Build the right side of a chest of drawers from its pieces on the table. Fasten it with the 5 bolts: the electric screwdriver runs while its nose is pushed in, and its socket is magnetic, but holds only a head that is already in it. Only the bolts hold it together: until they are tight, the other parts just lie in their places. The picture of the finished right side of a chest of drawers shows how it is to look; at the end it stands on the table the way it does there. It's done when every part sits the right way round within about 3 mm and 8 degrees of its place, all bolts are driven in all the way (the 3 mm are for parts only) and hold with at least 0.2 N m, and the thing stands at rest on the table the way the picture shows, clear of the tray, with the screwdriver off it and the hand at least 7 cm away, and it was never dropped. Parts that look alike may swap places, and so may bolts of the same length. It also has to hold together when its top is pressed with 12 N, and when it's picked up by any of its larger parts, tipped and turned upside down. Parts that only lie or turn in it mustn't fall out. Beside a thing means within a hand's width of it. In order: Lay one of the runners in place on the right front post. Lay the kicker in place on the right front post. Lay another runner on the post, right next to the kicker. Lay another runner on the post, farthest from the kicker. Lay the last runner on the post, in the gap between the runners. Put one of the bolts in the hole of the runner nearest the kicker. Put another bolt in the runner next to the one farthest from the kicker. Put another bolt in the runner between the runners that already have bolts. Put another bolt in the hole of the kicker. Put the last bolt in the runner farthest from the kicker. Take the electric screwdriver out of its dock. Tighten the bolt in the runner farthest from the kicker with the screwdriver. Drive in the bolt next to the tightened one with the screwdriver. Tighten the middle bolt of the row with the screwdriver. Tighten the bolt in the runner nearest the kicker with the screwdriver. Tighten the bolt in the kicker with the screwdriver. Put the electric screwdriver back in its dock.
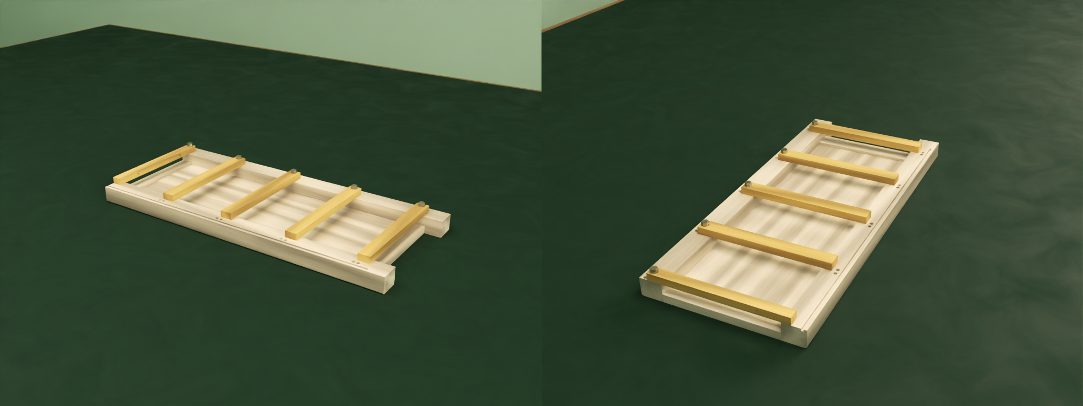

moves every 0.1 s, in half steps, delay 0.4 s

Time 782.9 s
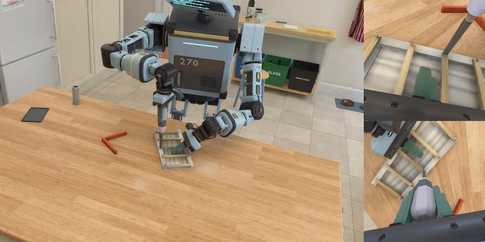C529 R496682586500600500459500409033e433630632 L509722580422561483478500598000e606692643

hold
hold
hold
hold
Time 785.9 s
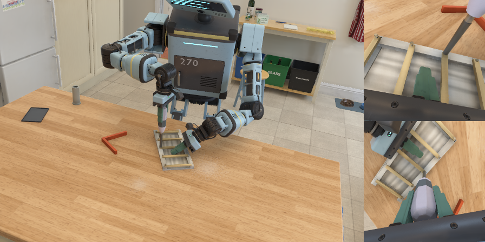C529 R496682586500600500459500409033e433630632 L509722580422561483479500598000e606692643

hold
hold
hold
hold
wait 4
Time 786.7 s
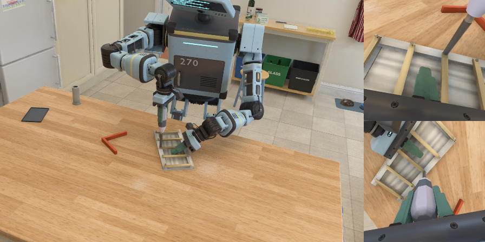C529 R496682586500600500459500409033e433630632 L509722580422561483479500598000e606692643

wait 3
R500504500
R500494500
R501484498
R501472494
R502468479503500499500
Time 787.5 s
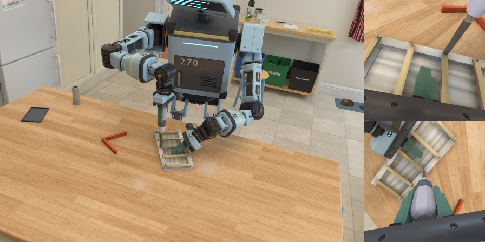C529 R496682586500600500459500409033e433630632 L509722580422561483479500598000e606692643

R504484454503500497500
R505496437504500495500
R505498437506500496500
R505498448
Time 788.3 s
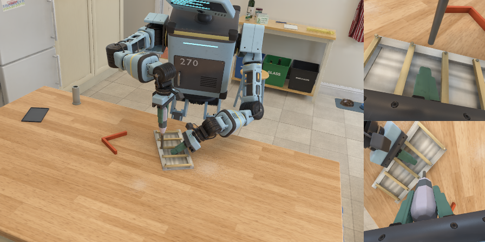C529 R497677573503600505459506409033e444627626 L509722579422561483478500598000e606692643

R499502491
R500502496
R499500497
hold
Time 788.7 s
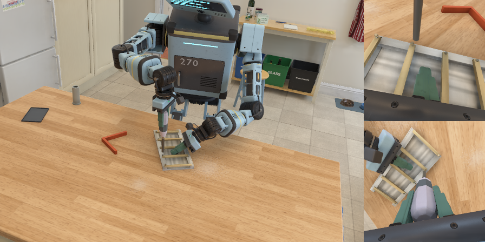C529 R497677568504600506459507409033e448627625 L509722579422561483478500598000e606692643

hold
hold
hold
hold
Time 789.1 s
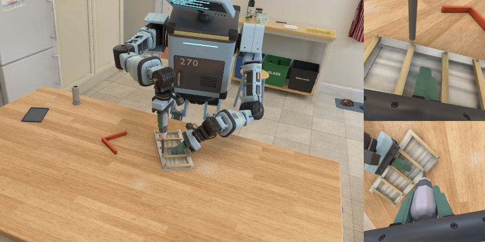C529 R497678566504600506459507409033e449627624 L509722579422561483478500598000e606692643

hold
hold
hold
hold
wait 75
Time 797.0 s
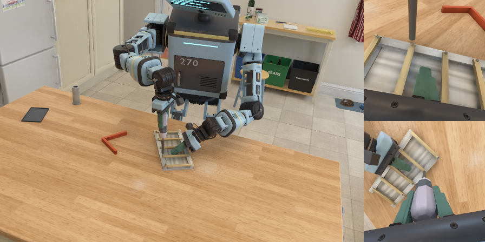C529 R497678566504600506459507409033e449627624 L509722579422561483478500598000e606692643

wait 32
R501498498500504500500
R501500498502512501500e501492498
R500500500502518501500
R500500500501524503500
R500498500501528503500
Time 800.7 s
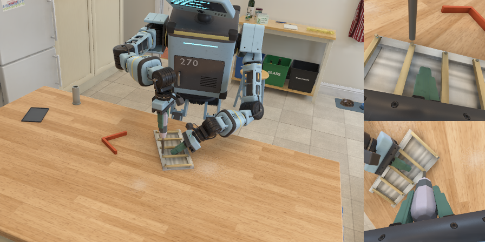C529 R497678566504600506459507409033e449627624 L509722579422561483478500598000e606692643

R500502500502528501500
R501502498502528501500
R501502498501528503500
R500502500501528503500
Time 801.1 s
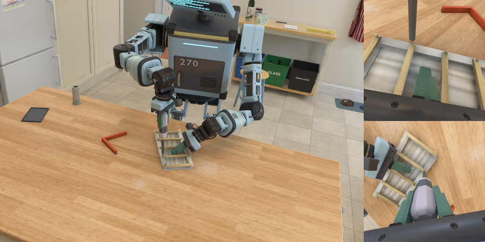C529 R497678566504600506447507415033e449626624 L509722579422561483478500598000e606692643

R500502500502528501500
R500500500500526500500
R500500500499526502500
R498500499501522503500
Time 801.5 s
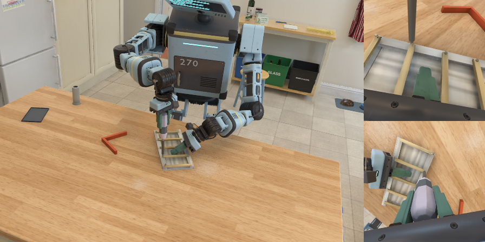C529 R497678566504600506430507429033e449627624 L509722579422561483478500598000e606692643

R500500500502516501500
hold
R500498500500502500500
hold
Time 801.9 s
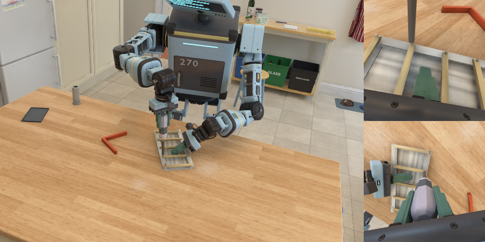C529 R497679566504600505417506445033e448628624 L509722579422561483478500598000e606692643

hold
hold
hold
hold
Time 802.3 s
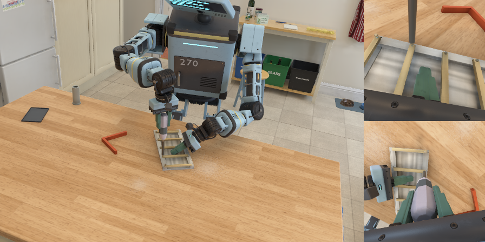C529 R497679566504600506413506452033e449628624 L509722579422561483478500598000e606692643

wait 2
R501500498
R499502497
R500504500
R500502500500506500500
R503500503498518504500e497494503
R505500509496518505500
R505498509494498504500
R503500508495478502500
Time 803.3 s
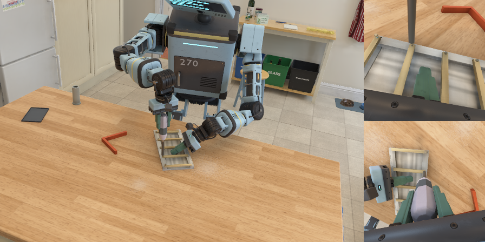C529 R497680566504600506413506452033e449628624 L509722579422561483478500598000e606692643

R504498506495470502500
R502498505495472502500
R501498503497484501500
hold
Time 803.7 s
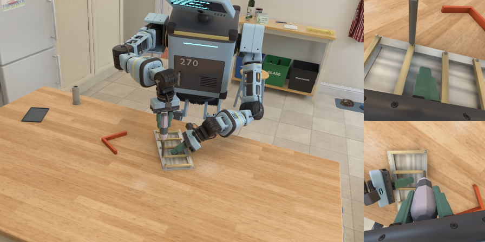C529 R498680568502600502409503458033e447628625 L509722579422561483478500598000e606692643

hold
hold
hold
hold
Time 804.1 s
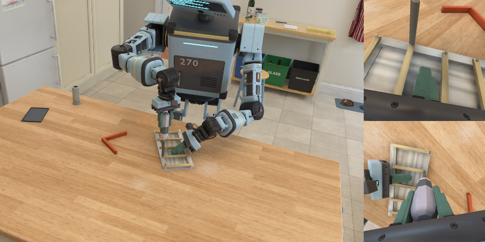C529 R499680569500600499419500442033e446628625 L509722579422561483478500598000e606692643

hold
hold
hold
hold
hold
hold
hold
hold
hold
hold
hold
hold
R500498500
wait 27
R502500501
R502502501
R500504500
R500506500
R500508500
R498510499
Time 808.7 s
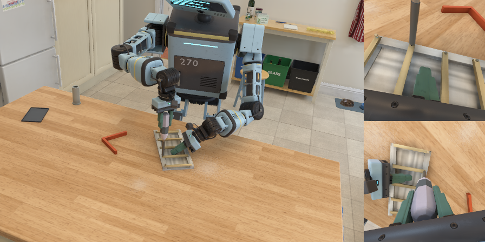C529 R499680569500600499419500442033e446628625 L509722579422561483478500598000e606692643

R499510497
hold
R500508500
hold
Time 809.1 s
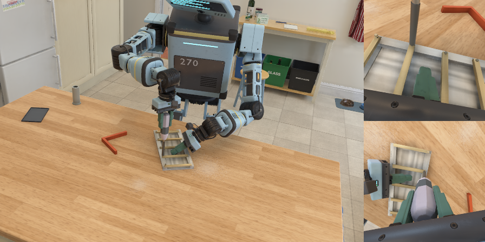C529 R499681569500600499419500442033e446628625 L509722579422561483478500598000e606692643

hold
R498510499
hold
hold
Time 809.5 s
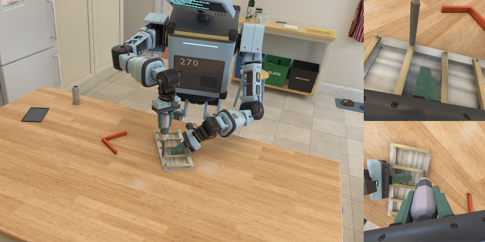C529 R499681569500600499419500442033e446628625 L509722580422561483478500598000e606692643

hold
hold
hold
R500510500
